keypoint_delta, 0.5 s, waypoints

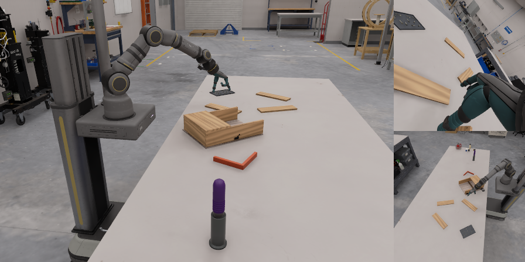R 132 468 1654, 4 100 -8, 92 -1 39, 61, tips 13 -10 103, 13 89 104, 5 37 63. Base. Camera 607, 0 40 92, 100 1 0

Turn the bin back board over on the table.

R417576645561492454509494501t500505501i500495501m500500500
